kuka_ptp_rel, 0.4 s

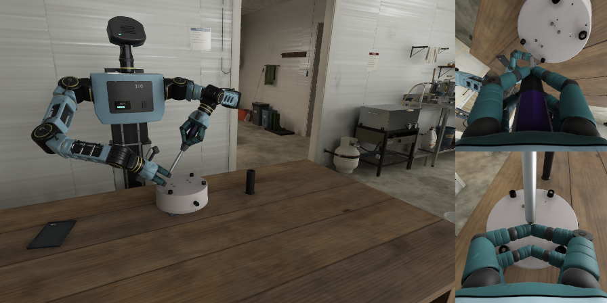R joints 51 23 -68 79 -76 57 -158, 461 78 890, -16 80 -57, 98 19 -1, 0, tips 19 -5 108, 19 5 108, -19 5 108, -19 -5 108. L joints 61 68 -56 118 -78 71 96, 444 162 1029, 12 -57 -82, 64 67 -37, 2, tips 19 9 128, 19 -9 129, -19 -7 128, -19 8 129. Torso joints 718. Base. Camera 1443 -146 1320, -86 42 -30, 43 90 2

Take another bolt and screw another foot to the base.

L: PTP_REL {A1 -0.48, A2 -0.25, A3 0.86, A4 0.37, A5 -0.72, A6 0.42, A7 -15.90}
L: GRIP(0.0)
